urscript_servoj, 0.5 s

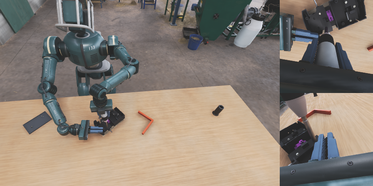R joints 68 4 -80 33 -24 57 -99, 611 95 66, 5 98 -20, 100 -5 0, 7. L joints 98 20 -88 63 -86 98 -138, 575 131 179, 0 0 -100, 1 100 0, 37. Torso joints 284. Base. Camera 1007 230 863, -64 15 -75, 16 99 6
servoj([1.1899, 0.0758, -1.4016, 0.5760, -0.4147, 0.9897, -1.7320]) # right
rq_move(238) # right
servoj([1.7134, 0.3521, -1.5297, 1.0914, -1.4931, 1.7155, -2.4043]) # left
rq_move(170) # left
set_torso([0.284])
set_base([0.000, 0.000, 0.0000])

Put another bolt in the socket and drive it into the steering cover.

servoj([1.1942, 0.0810, -1.4029, 0.5875, -0.4153, 0.9848, -1.7241]) # right
rq_move(235) # right
servoj([1.6898, 0.3550, -1.4864, 1.0964, -1.5257, 1.7334, -2.4026]) # left
rq_move(255) # left
set_torso([0.281])
